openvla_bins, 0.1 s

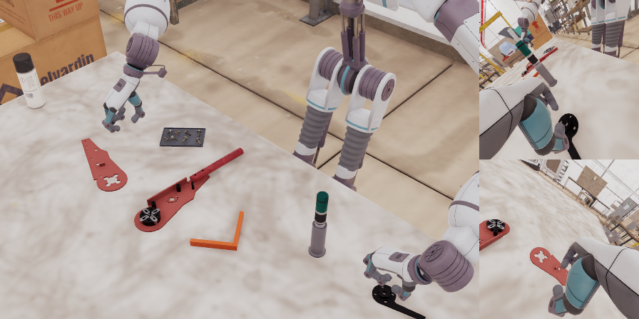R -362 -107 1774, 3 75 66, -75 46 -48, 26, tips 24 26 133, 25 91 135, 8 54 93. L 361 315 1391, -2 72 69, 71 50 -49, 19, tips 24 -31 133, 26 -85 135, 9 -55 93. Base. Camera 1970, -3 -75 -66

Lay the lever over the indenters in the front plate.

128 128 128 128 128 128 56 128 128 128 128 128 128 128 128 128 128 129 129 127 128 128 41 128 128 128 128 128 128 128 128 128 128 128 128
